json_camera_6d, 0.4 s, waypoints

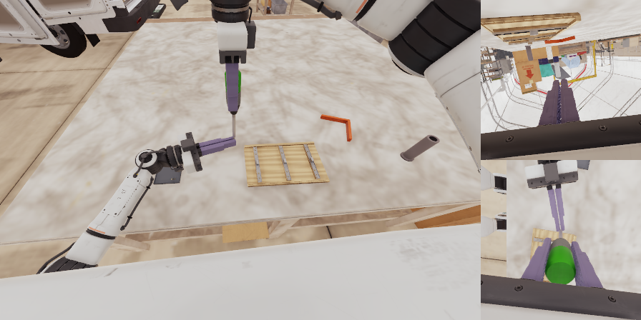R -21 -155 416, -2 57 82, -9 -82 56, 37. L -29 -62 544, 93 -27 26, -37 -77 53, 2. Base. Camera 547, 0 -57 -82
{"right": {"position": [-0.021, -0.155, 0.416], "rotation": [-0.996, 0.057, -0.067, -0.085, -0.822, 0.564], "gripper": 0.037}, "left": {"position": [-0.029, -0.062, 0.544], "rotation": [-0.060, 0.585, 0.809, -0.371, -0.765, 0.526], "gripper": 0.002}, "base": [0.000, 0.000, 0.000]}

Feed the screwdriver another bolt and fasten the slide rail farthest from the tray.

{"right": {"position": [-0.021, -0.156, 0.415], "rotation": [-0.996, 0.057, -0.067, -0.085, -0.822, 0.564], "gripper": 0.027}, "left": {"position": [-0.029, -0.069, 0.535], "rotation": [-0.060, 0.583, 0.810, -0.371, -0.766, 0.524], "gripper": 0.005}, "base": [0.000, 0.000, 0.000]}
